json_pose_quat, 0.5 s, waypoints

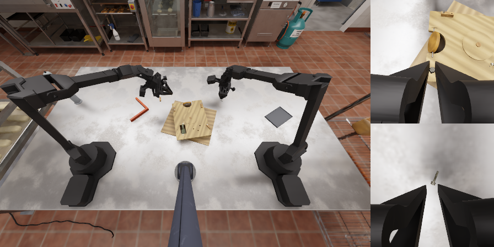R 468 -238 792, 0 0 -100, -96 29 0, 13. L 400 83 899, 9 -63 -77, -99 -17 2, 6. Head 0 60. Camera -93 0 1412, 50 0 -87, 0 -100 0
{"right": {"position": [0.468, -0.238, 0.792], "rotation": [0.002, -0.595, 0.804, 0.001], "gripper": 0.013}, "left": {"position": [0.400, 0.083, 0.899], "rotation": [0.227, 0.721, -0.605, 0.250], "gripper": 0.006}, "head": [0.001, 1.046]}

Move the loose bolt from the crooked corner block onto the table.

{"left": {"position": [0.390, -0.072, 0.869], "rotation": [0.228, 0.720, -0.606, 0.249], "gripper": 0.000}}
